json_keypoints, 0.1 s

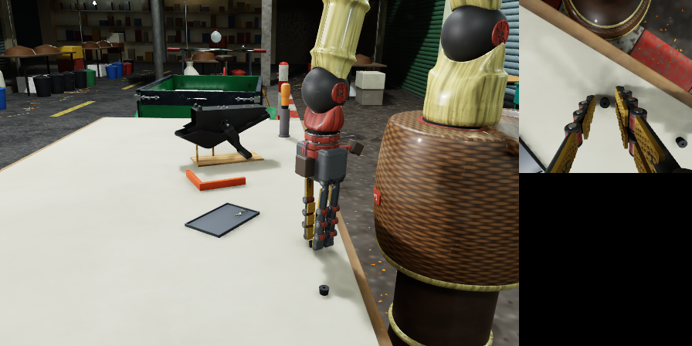R 368 214 28, 0 -1 -100, -55 84 0, 31. Base. Camera 461 969 400, 2 -95 -31, -100 -3 1
{"arm": {"points": [367.5, 214.9, 148.2, 381.5, 192.9, 28.3, 353.7, 235.6, 28.1]}, "base": [0.0, 0.0, 0.000]}

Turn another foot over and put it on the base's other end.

{"arm": {"points": [368.4, 214.8, 142.3, 381.1, 194.7, 22.4, 355.8, 233.5, 22.1]}, "base": [0.0, 0.1, 0.000]}
